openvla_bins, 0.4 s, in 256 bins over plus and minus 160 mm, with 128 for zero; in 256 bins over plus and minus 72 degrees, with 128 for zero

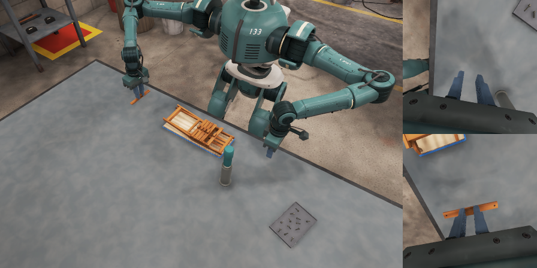R -280 -180 1259, 0 64 77, -61 61 -51, 17. L 263 66 1040, 0 64 77, -57 63 -53, 26. Base. Camera 1704, 0 -65 -76

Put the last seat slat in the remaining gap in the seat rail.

192 156 104 128 128 128 28 128 128 128 128 128 128 60 128 128 128
